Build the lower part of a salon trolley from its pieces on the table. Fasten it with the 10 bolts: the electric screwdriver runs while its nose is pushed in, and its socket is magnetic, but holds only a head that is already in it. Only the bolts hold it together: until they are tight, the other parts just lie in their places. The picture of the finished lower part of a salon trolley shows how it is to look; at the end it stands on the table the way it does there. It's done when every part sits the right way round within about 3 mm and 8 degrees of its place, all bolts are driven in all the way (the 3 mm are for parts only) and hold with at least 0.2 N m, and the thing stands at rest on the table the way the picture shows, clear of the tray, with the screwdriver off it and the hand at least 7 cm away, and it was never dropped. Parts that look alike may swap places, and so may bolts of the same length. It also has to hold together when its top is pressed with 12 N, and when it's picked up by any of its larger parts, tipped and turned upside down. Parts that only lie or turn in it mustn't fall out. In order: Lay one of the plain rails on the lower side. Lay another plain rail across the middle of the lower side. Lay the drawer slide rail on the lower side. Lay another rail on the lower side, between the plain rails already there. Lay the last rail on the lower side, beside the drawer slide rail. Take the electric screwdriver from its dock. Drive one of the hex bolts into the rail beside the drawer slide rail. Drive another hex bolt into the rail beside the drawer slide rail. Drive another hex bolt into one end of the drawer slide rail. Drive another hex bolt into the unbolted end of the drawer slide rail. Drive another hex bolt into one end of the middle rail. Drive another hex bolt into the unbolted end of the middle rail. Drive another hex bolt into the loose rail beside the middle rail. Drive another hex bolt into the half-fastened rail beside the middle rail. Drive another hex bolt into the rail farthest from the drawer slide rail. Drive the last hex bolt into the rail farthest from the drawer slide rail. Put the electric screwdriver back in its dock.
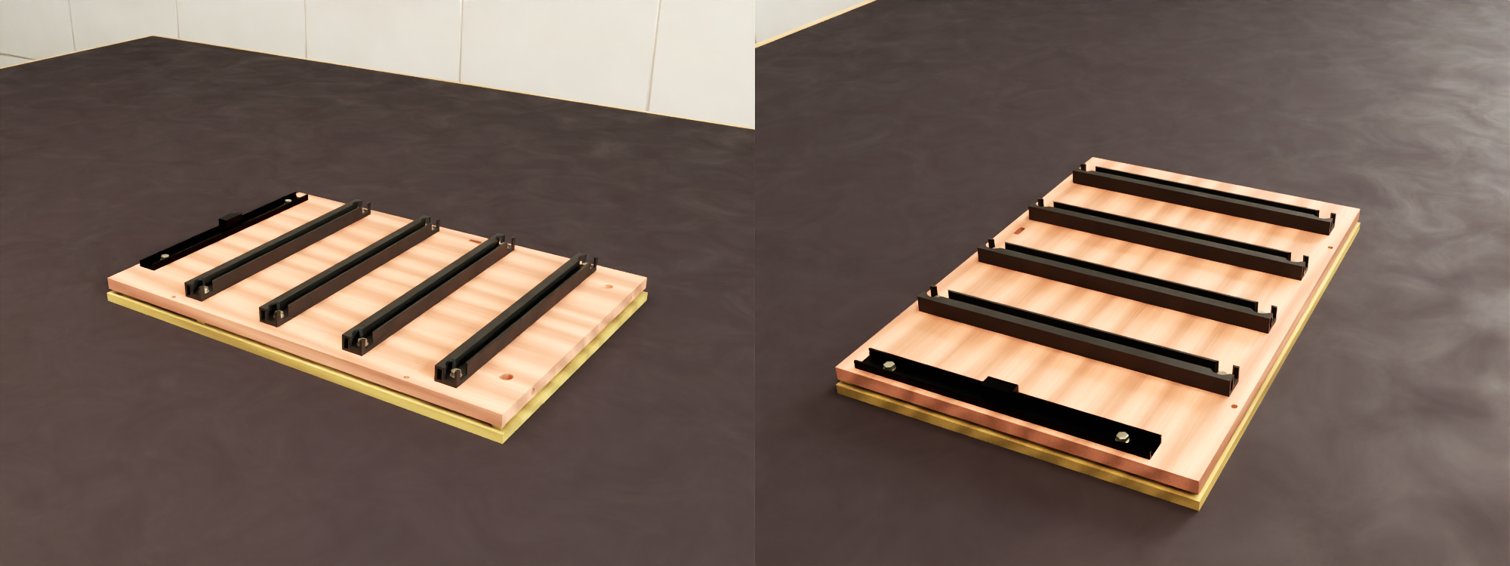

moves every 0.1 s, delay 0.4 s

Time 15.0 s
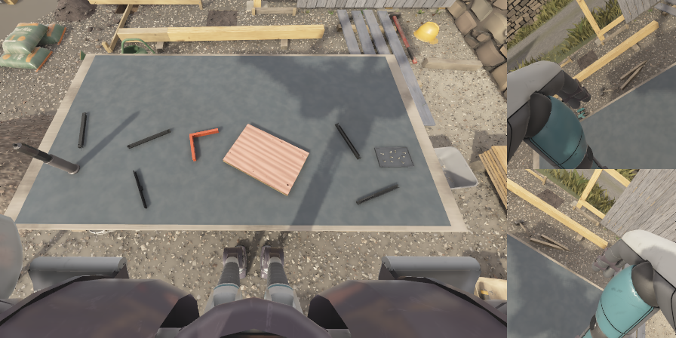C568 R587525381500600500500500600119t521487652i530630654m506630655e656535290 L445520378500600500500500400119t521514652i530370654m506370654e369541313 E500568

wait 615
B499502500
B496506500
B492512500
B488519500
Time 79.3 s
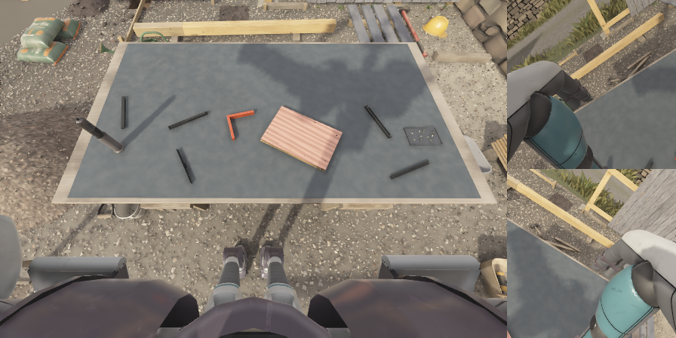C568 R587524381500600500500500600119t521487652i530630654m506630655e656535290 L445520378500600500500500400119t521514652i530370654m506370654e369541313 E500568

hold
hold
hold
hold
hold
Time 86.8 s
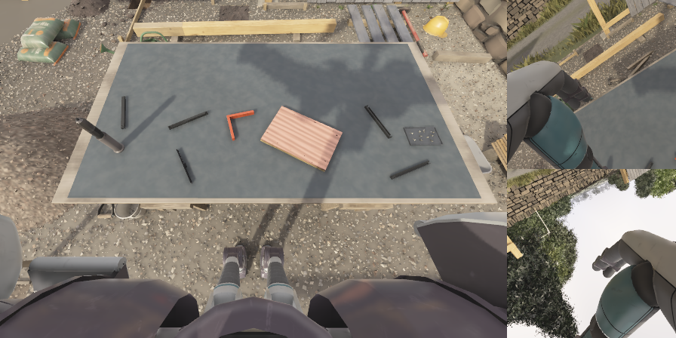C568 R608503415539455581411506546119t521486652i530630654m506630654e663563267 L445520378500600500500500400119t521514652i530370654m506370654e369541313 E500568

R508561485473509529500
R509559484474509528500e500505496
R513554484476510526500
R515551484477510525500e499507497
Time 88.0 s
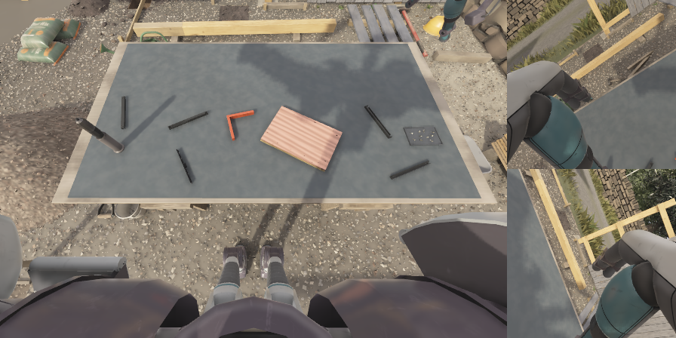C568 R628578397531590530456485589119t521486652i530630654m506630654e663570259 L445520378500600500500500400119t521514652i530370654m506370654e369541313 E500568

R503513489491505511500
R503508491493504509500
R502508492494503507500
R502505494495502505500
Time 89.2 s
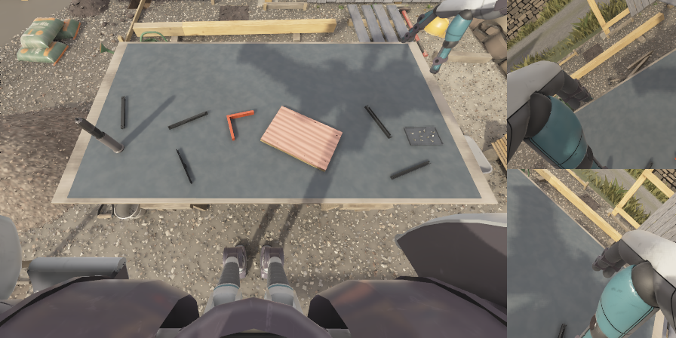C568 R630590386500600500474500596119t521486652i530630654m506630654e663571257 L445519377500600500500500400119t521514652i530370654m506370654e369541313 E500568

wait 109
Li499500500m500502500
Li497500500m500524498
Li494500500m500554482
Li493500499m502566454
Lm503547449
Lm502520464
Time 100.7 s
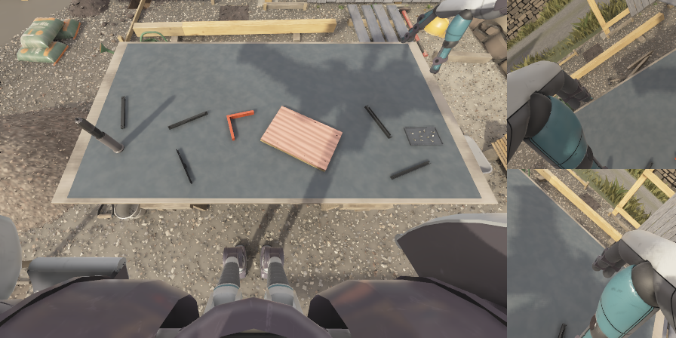C568 R630590386500600500474500596119t521486652i530630654m506630654e663572257 L445519377500600500500500400119t521514652i529370654m506372654e369541313 E500568

hold
Lm500502492
Lm500500494
hold
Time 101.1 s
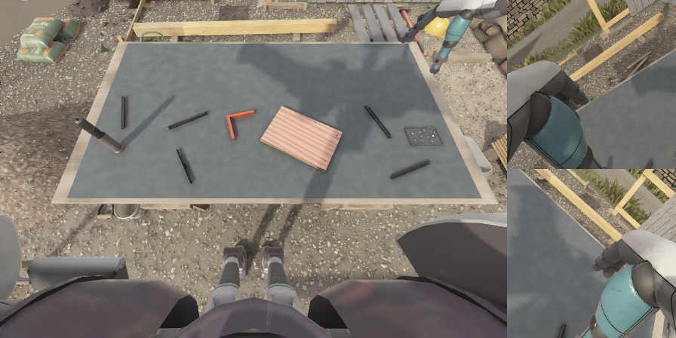C568 R630590386500600500474500596119t521486652i530630654m506630654e663572257 L445519377500600500500500400086t521514652i522374654m508441612e369541313 E500568

hold
hold
Ri499500500m500490500
Ri496500500m500464492
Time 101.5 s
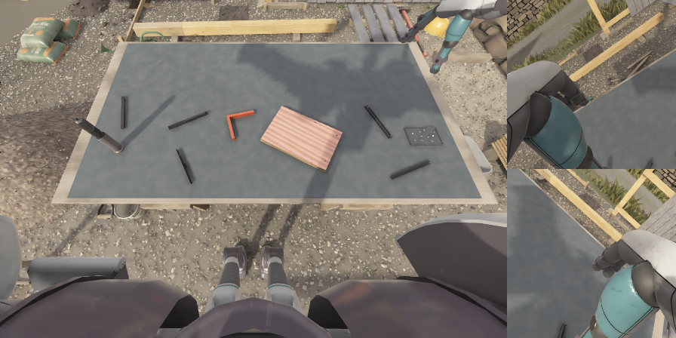C568 R630590386500600500474500596119t521486652i530630654m506630654e663572257 L445519377500600500500500400083t521514652i522374654m508446594e369541313 E500568

Ri493500499m501437468
Ri493500499m502442448
Rm503465450
hold
hold
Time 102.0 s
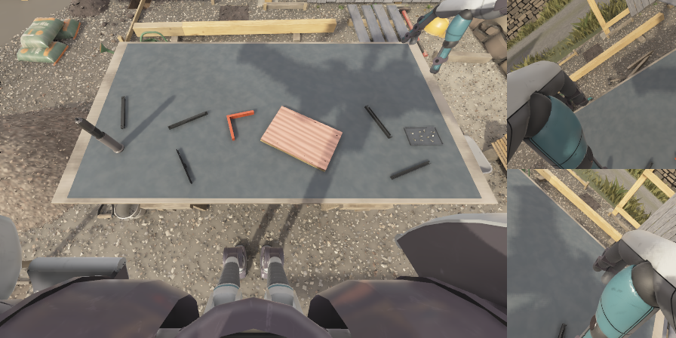C568 R630590386500600500474500596109t521486652i527629653m506603650e663572257 L445519377500600500500500400083t521514652i522374654m508445593e369541313 E500568

Rm500499497
hold
hold
hold
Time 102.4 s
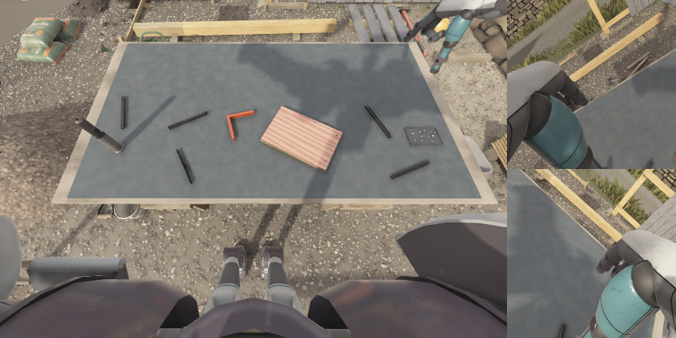C568 R630590386500600500474500596085t522486652i521629653m509555594e663572257 L445519377500600500500500400083t521514652i522374654m508445593e369541313 E500568

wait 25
Lt500499500i499501500
L500501500t500496501i499505500e497498497
Re498503500 L500503500500501500500t500493501i500507500e494495494
L500504500500503500500t500491501i500507499e492495492
L500507501500504500500t500490501i500506499e491497492
L500508501500505500500t500490500i500507499e490498491
L499509500500506499500t500489500i500508500e489499490
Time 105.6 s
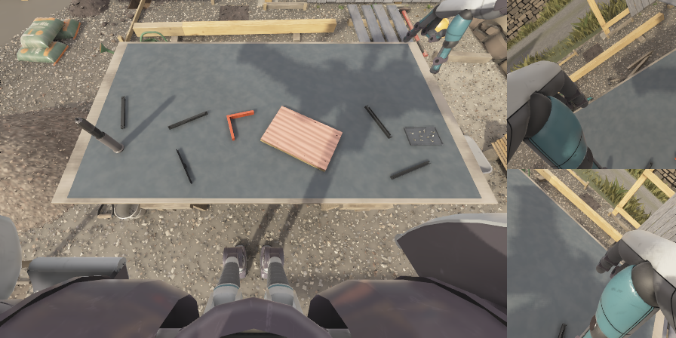C568 R630591386500600500474500596085t522486652i521629653m508554593e663572257 L445520377500600500500500400079t522512652i521379655m508445593e368541312 E500568

L499509500500506499500t500489500i500510496e489499489
L498511501500506499500t500491498i501510490e489500489
L498509502500506499500t500490492i502510485
L498510502500506500500t502490485i503509485
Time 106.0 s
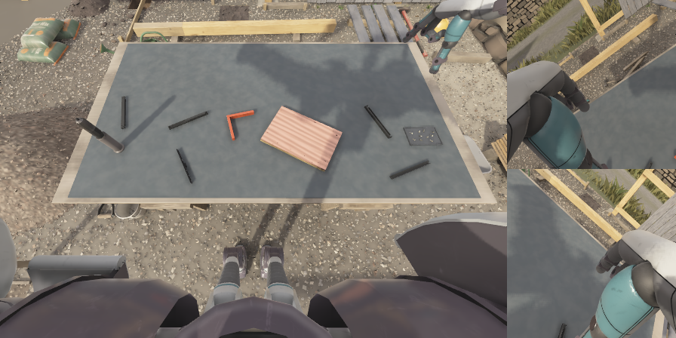C568 R630591386500600500474500596085t522486652i521629653m508554593e663573257 L445523378499600500493500400060t522498653i521390655m508445593e364539308 E500568

L499509502500506500500t502490482i502509490
L499510501500506500500t502493488i502509496
L498510501500506499500t500493494i501510499
L498510501500505499500t500491498i501510500
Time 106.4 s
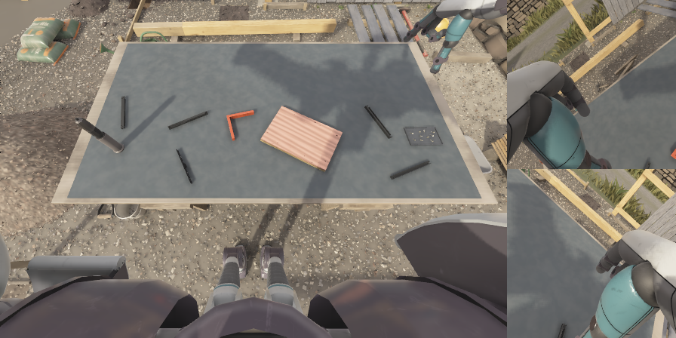C568 R630590386500600500474500596085t522486652i521629653m508554593e663572257 L444527378500600500484500401038t522484649i523405642m508445593e360540304 E500568

L498510502500505499500t500491499i501505500
L499510502500506500500t500493500i500503500
L499510502500506500500t500493500
L499510501500506500500t500502499i500503499
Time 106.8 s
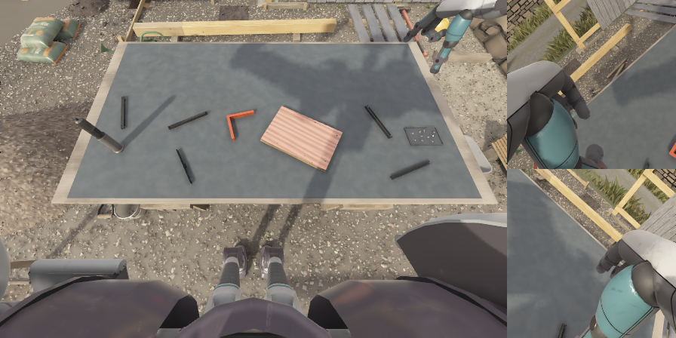C568 R630590386500600500474500596085t522486652i521629653m508554593e663572257 L444530378500600500476500403024t524475634i525415635m508445593e359542302 E500568

L499510501500506500500t500498498i501508497m500500497
L499511501500506500500t501493496i502512495m500501496
L499514501500508499500t501490497i502510496m500500496
L499517502500510499500t500502502i499493503m501500500
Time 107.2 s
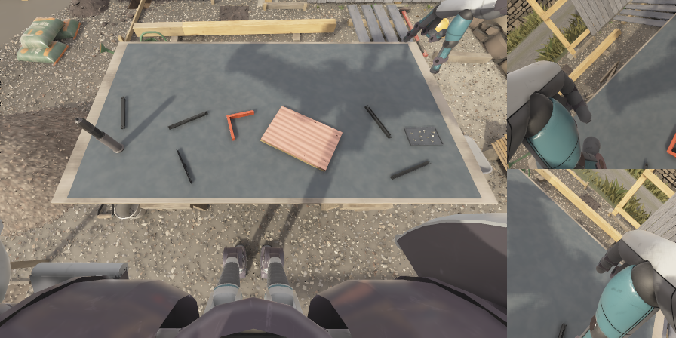C568 R630590386500600500474500596085t522486652i521629653m508554593e663572257 L443535379500600500468500405010t524464633i526421635m508446593e357545300 E500568

L498523503500513500500t499503503m500500503e494510489
L498528503500516500500m500500503
L497531504500517499500m500500503
L496534504500518499500
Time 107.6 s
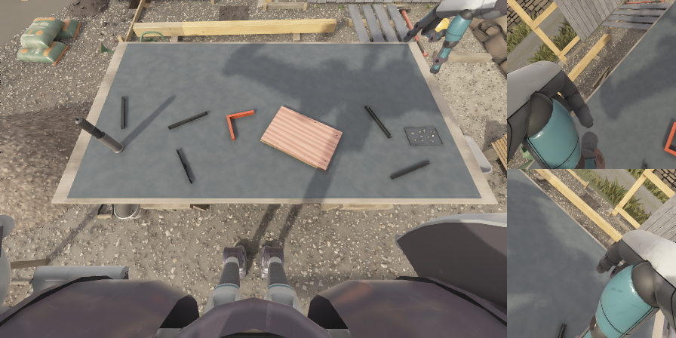C568 R630590386500600500474500596085t522486652i521629653m508554593e663572257 L443540380500600500459500409000t525459630i528432631m508446589e356548298 E500568

L496533504500519499500
L497532504500519499500
L498533503500518499500
L498535503500518500500
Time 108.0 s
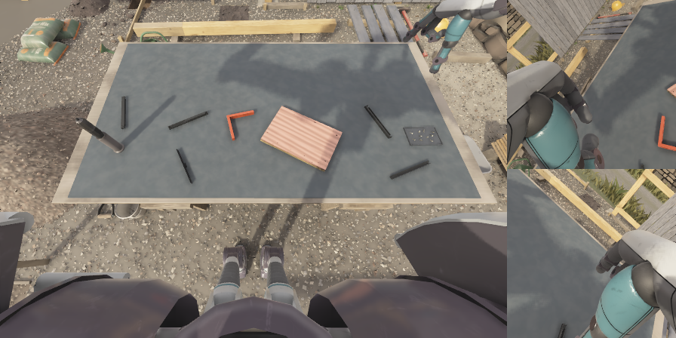C568 R630591386500600500474500596085t522486652i521629653m508554593e663573258 L442551381500600500440500420007t524462633i526422635m509446592e354553294 E500568

L498535503500519500500
L498534503500519500500
L498534502500518499500
L498534502499518499500
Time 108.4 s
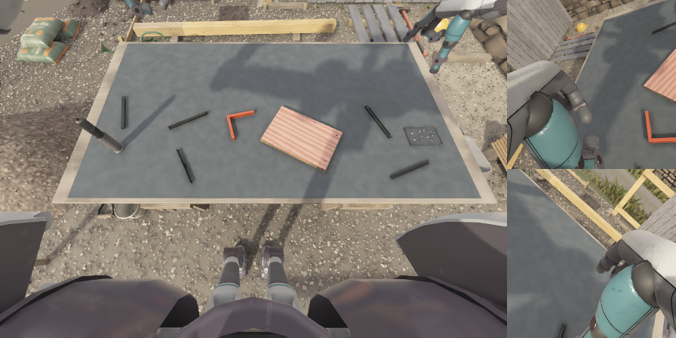C568 R630591386500600500474500596085t522486652i521629653m508554593e663573257 L441565383501600500420501440008t524462633i526422635m509446593e354560291 E500568

L497535502499519500500e508510505
L497536503500519500500
L497536503500519500500
L498535504500519500500
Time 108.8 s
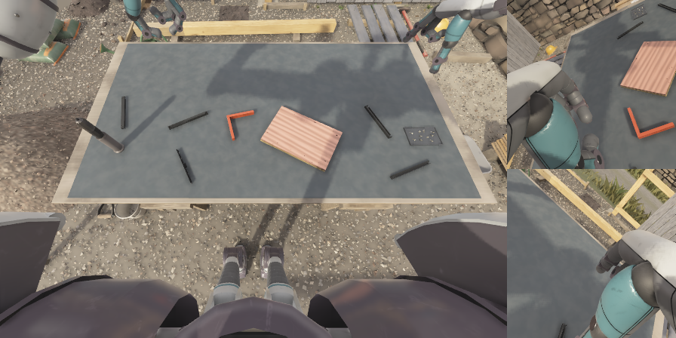C568 R630591386500600500474500596085t522486652i521629653m508554593e663573257 L440582384502600500406502467008t524462633i526422635m509446593e357569291 E500568

L499535505500518500500
L498536505500518501500
L498536504500519501500
L498535504500519500500
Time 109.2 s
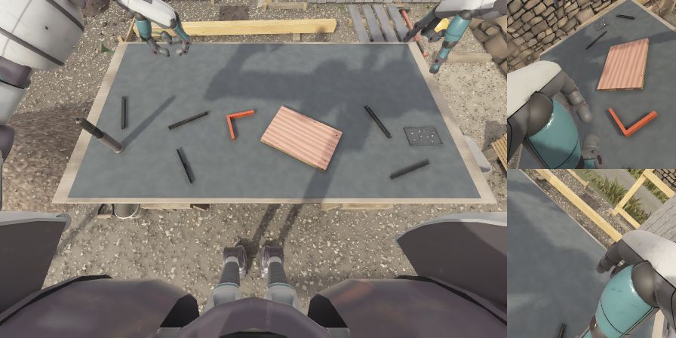C568 R630591386501600500474500596085t522486652i521629653m508554593e663573258 L439595385503600499400503492008t524462633i526422635m509446593e360572293 E500568

L498536504500519500500
L497536505500518501500
L497537505500518501500e518505515
L498538504500519501500
